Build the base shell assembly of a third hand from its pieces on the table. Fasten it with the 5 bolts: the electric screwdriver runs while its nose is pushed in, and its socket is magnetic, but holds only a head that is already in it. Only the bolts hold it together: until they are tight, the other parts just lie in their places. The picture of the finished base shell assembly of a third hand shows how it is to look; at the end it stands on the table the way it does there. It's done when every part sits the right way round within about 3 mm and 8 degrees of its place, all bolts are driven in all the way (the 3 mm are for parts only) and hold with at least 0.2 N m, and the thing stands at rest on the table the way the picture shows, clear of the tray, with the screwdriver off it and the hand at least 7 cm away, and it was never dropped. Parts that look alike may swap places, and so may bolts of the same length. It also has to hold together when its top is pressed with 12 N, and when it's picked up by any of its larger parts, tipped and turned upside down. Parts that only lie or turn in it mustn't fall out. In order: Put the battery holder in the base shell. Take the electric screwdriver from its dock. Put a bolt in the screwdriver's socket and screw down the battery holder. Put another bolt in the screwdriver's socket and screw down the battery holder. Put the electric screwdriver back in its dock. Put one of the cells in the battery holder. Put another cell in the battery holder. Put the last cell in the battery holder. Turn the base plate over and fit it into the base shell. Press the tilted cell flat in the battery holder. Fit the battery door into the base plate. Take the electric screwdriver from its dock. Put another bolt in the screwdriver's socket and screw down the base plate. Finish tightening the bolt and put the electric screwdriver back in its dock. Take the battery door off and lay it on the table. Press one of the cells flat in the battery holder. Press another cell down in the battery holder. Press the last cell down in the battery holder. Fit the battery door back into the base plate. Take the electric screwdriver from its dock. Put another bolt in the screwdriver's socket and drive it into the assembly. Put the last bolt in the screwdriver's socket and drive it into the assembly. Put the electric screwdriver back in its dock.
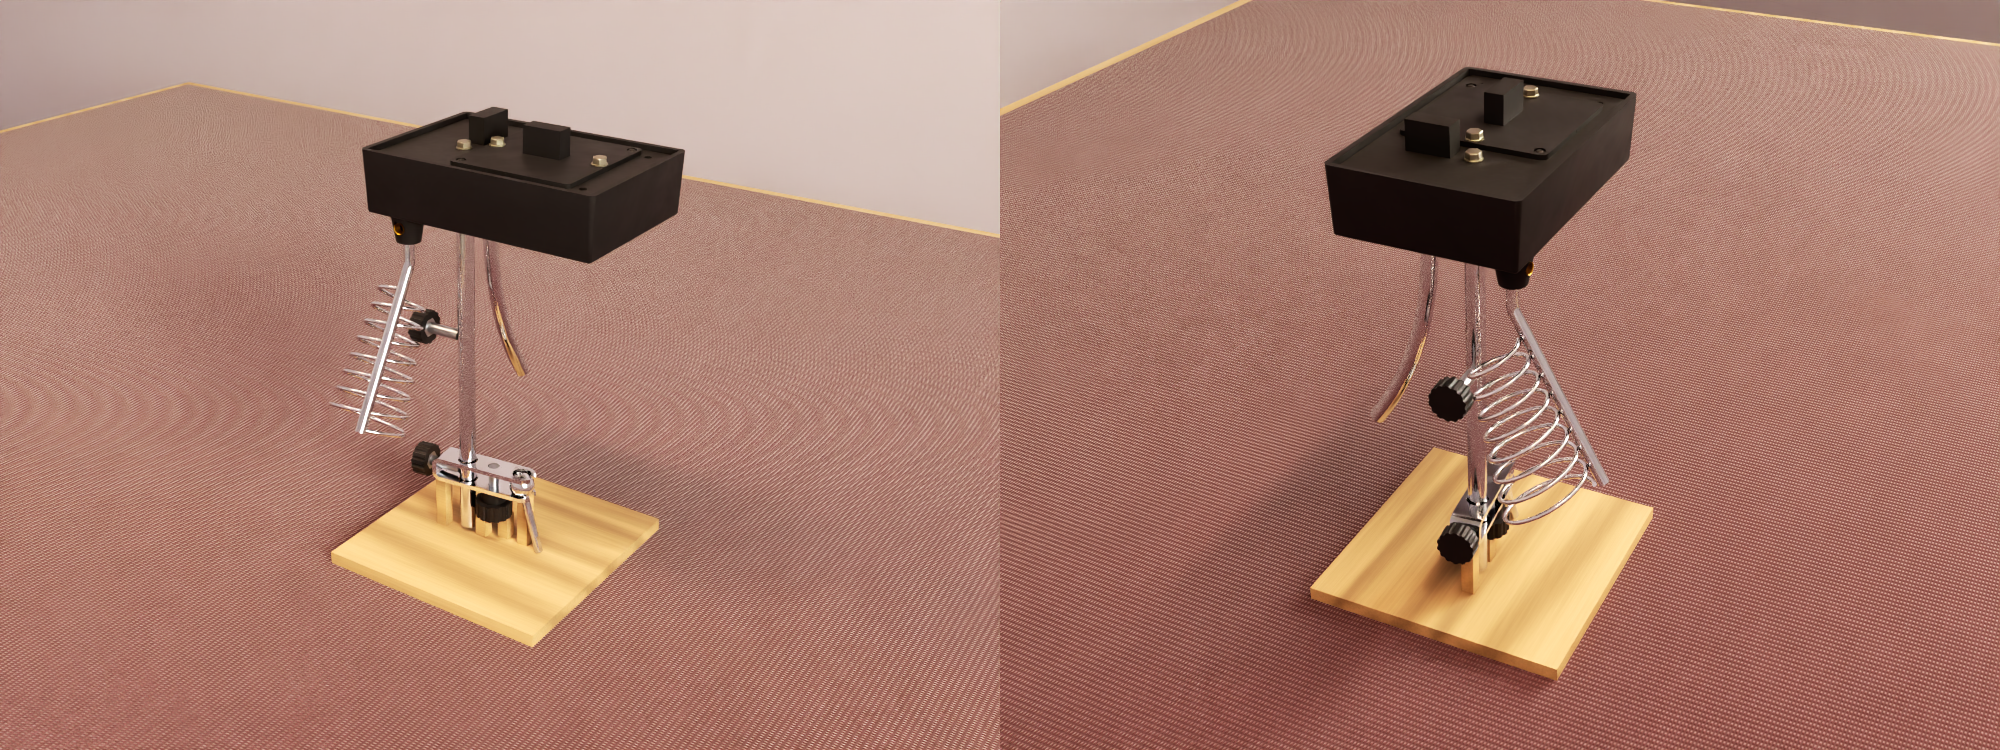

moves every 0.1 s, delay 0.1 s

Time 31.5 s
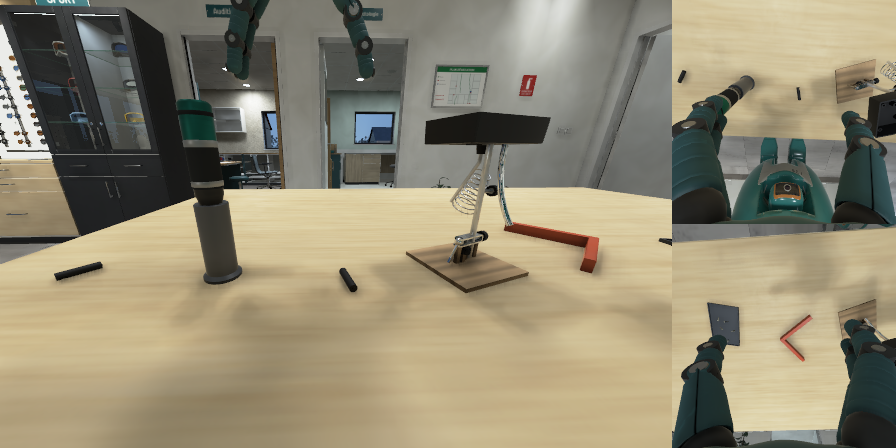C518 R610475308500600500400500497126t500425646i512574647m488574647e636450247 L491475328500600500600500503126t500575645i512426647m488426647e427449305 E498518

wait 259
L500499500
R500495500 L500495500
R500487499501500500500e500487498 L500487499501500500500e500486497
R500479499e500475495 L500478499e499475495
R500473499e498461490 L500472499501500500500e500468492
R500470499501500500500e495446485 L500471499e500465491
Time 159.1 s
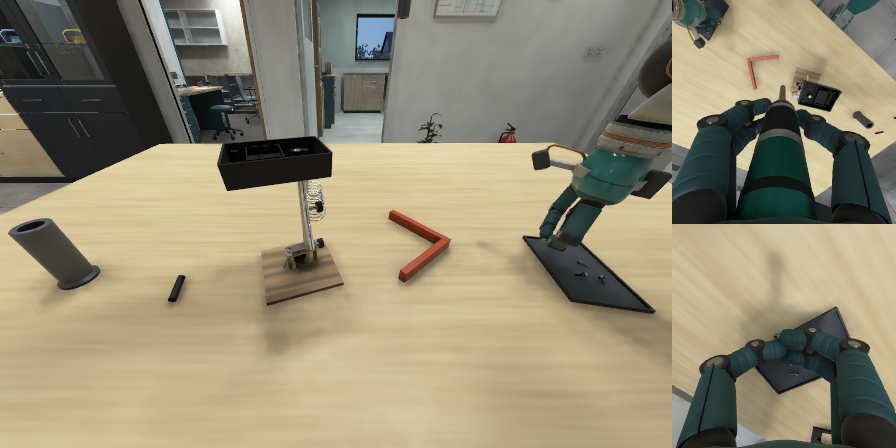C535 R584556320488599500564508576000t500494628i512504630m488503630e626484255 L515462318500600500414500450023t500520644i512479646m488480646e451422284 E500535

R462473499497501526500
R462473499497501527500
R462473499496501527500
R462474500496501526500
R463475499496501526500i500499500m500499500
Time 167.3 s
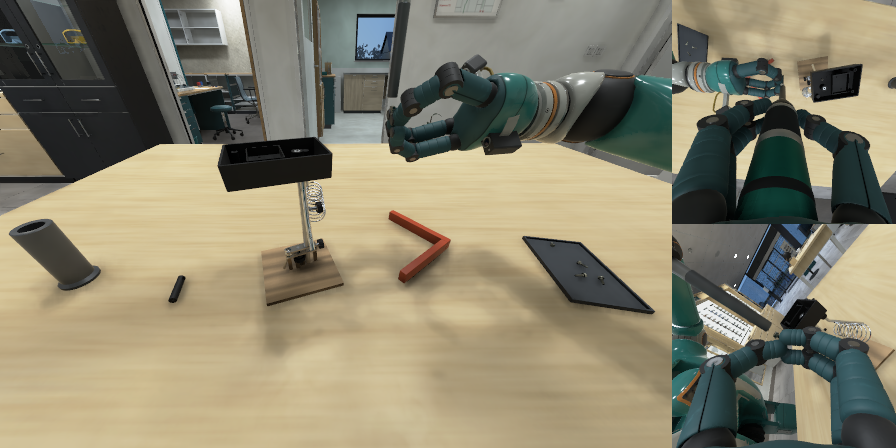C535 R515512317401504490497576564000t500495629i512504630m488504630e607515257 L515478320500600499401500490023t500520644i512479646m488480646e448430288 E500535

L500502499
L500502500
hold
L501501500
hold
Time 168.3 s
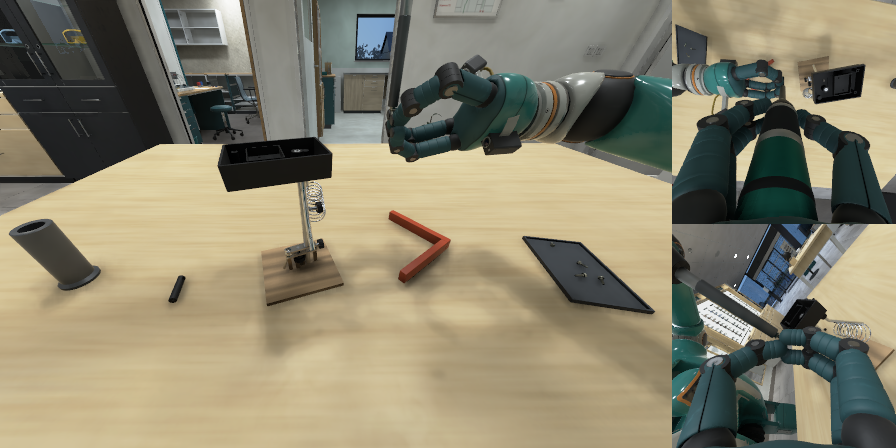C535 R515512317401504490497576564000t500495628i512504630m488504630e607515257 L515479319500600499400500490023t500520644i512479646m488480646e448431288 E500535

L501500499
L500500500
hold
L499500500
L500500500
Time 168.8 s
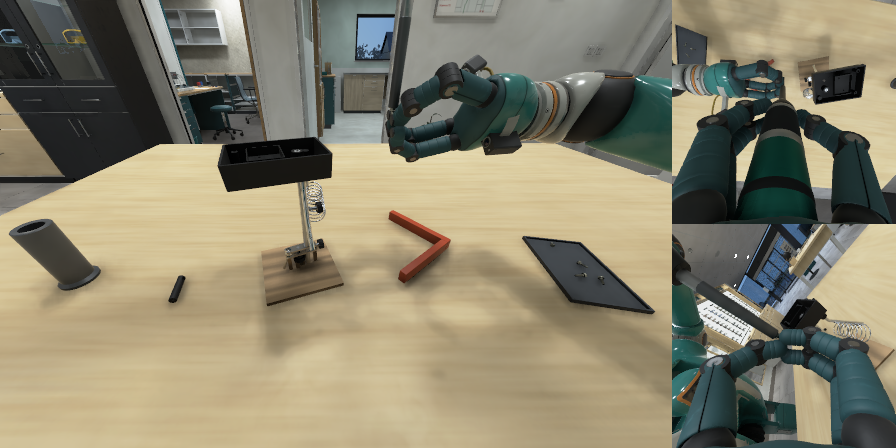C535 R515512317401504490497577564000t500495628i512504630m488504630e607515257 L515480319500600499400499490023t500520644i512479646m488480646e448431289 E500535

hold
L500498500
L500496499
L500494499
L500492500
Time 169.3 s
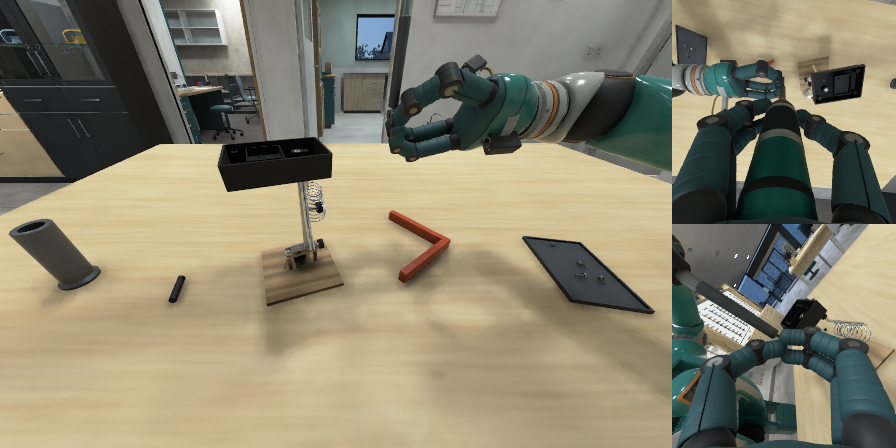C535 R515512317401504490497576564000t500494629i512504630m488504630e607515257 L515479319500600499400499490023t500520644i512479646m488480646e448431289 E500535

L500491500
L500492500
L500494500
hold
Lm500518494
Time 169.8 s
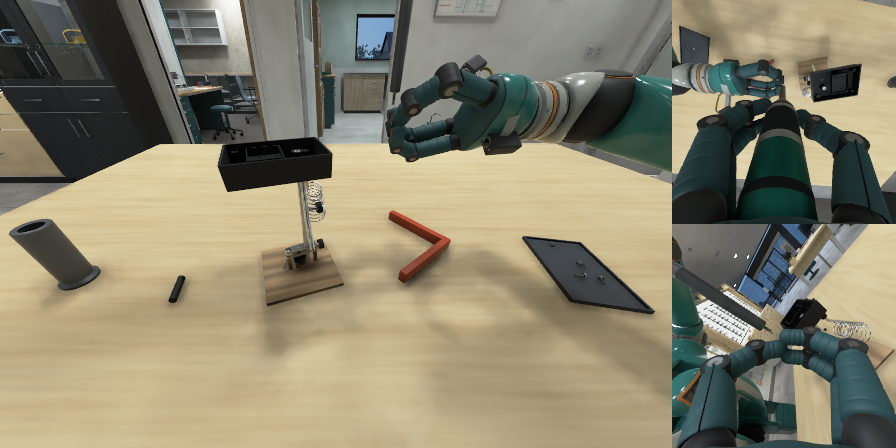C535 R515512317401504490497576564000t500495628i512504630m488504630e607515257 L515476319500600499400500490023t500520644i512479646m488480646e449430288 E500535

hold
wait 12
Lm500518493
hold
hold
hold
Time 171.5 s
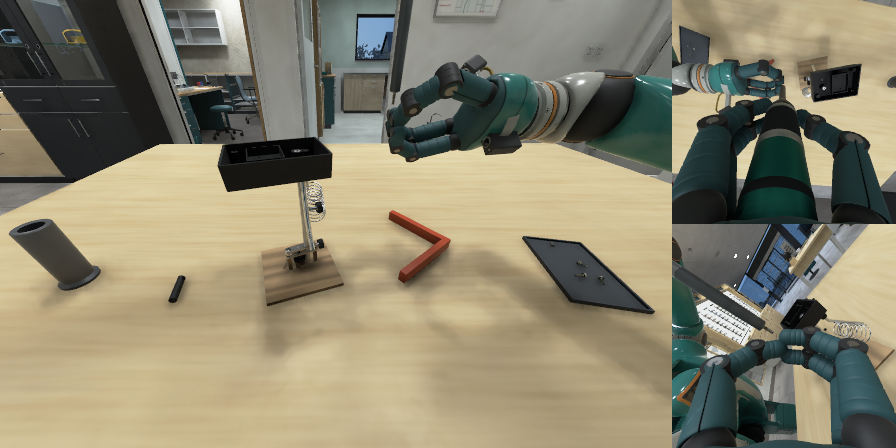C535 R515512317401504490497576564000t500495628i512504630m488504630e607515257 L515476319500600499400500490023t500520644i512479646m488480646e449430288 E500535

hold
hold
hold
hold
hold
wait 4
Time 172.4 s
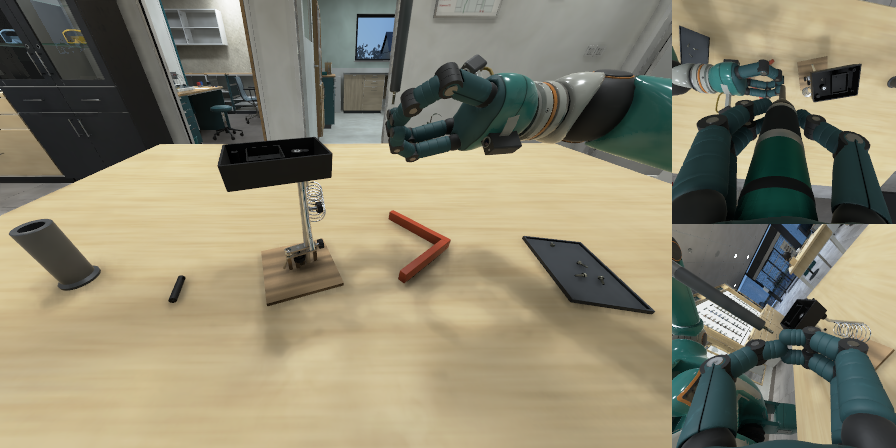C535 R515512317401504490497576564000t500495628i512504630m488504630e607515257 L515476319500600499400500490023t500520644i512479646m488480646e449430288 E500535

hold
hold
hold
hold
hold
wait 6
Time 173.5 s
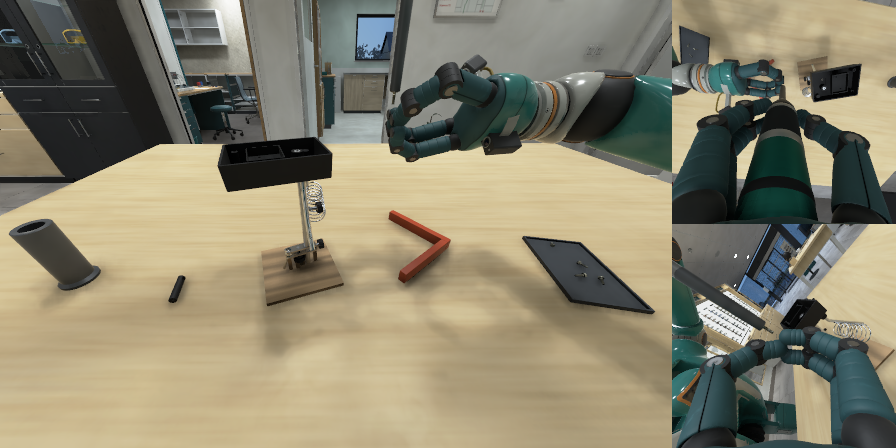C535 R515512317401504490497576564000t500495628i512504630m488504630e607515257 L515476319500600499400500490023t500520644i512479646m488480646e449430288 E500535

hold
hold
hold
hold
hold
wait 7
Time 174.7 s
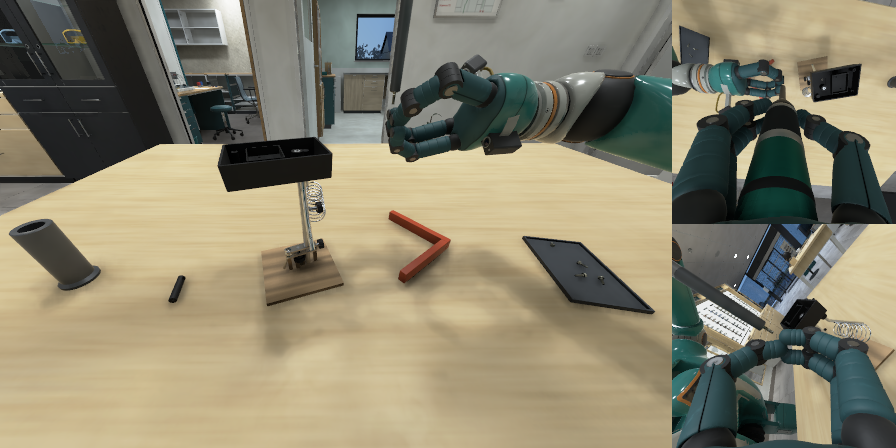C535 R515512317401504490497576564000t500495628i512504630m488504630e607515257 L515476319500600499400500490023t500520644i512479646m488480646e449430288 E500535

hold
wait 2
R502504499501501500500 L497498499500499500500
R508513498504501498500 L490496498500496500500e489494498
R509524495509503494500 L480497496500493500500
R501535488517506489500t500498500i500502500m500502500e514502482 L468502492500489500500
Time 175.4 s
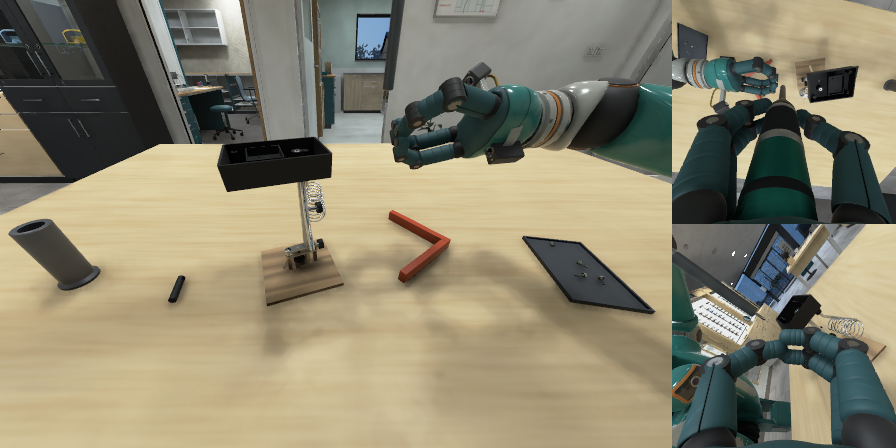C535 R517516317401507492500574568000t500495628i512504630m488504630e608515255 L512475319500600499401499486023t500520644i512479646m488480646e447429288 E500535

R492542482522507484500t500495501i500506501m500505501 L461509489500485500500
R489543481525508482500t500494501i500507501m500507501 L458510489500484500500
R489543482526508482500t500495501 L459509490500484499500e456499492
R491544482525508483500 L459509491499484500500
R490543484524508484500 L465511492499487500500
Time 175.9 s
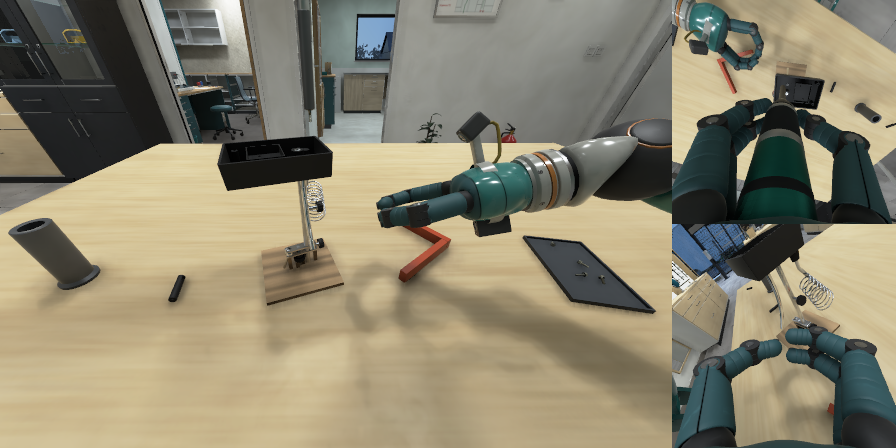C535 R513537309406533512525539589003t500489629i512510631m488509631e615516244 L493479314500600500407500462023t500520644i512479646m488480646e424428286 E500535

R485538489521507486500 L478514495500492500500
R479533495516505489500e481524489 L489515498500496500500
R473526504509503494500 L496509500
R470520511504502497500 L500502500
R474517511
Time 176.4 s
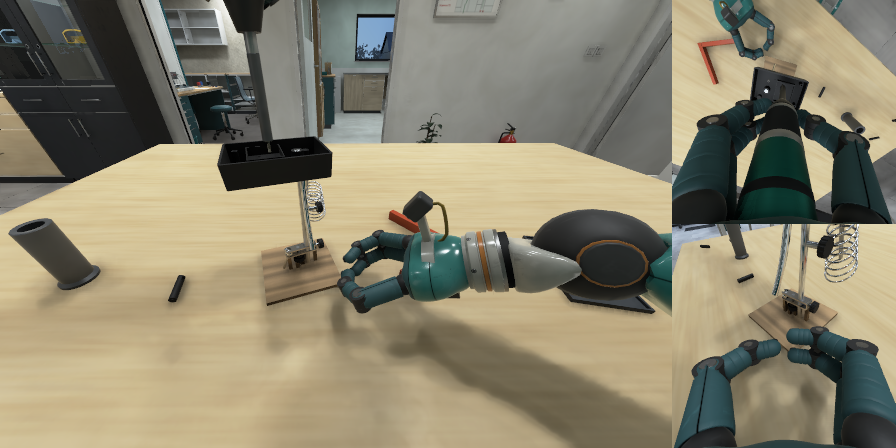C535 R502558306418545535540501592006t500488630i512511631m488511631e610525239 L482486312501600500414500449023t500520644i512479646m488480646e413431283 E500535

R482513508
R491507504
hold
hold
hold
